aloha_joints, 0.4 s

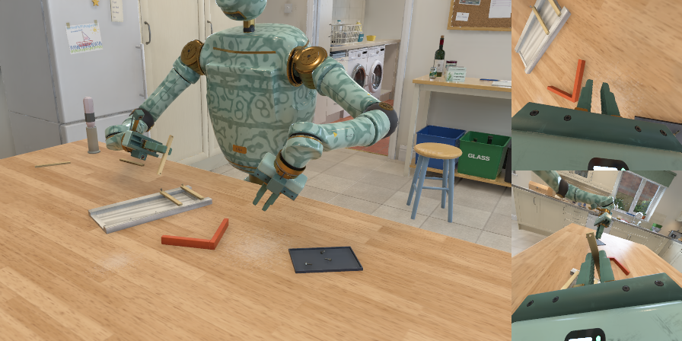R joints 42 33 -44 96 144 -59 84, 480 -15 912, -1 100 0, 87 1 50, 11. L joints 56 62 -44 86 134 -101 67, 504 344 852, -2 -55 -83, -37 78 -51, 16. Torso joints 248. Base. Camera 1313 918 1286, -76 -56 -33, -59 80 1
[0.977, 1.089, -0.768, 1.508, 2.342, -1.769, 1.176, 0.15, 0.732, 0.571, -0.767, 1.679, 2.516, -1.037, 1.472, 0.10, 0.248, 0.000, 0.000, 0.000]

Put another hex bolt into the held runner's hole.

[1.015, 1.125, -0.787, 1.435, 2.108, -1.900, 0.942, 0.12, 0.732, 0.571, -0.767, 1.679, 2.516, -1.037, 1.472, 0.00, 0.248, 0.000, 0.000, 0.000]
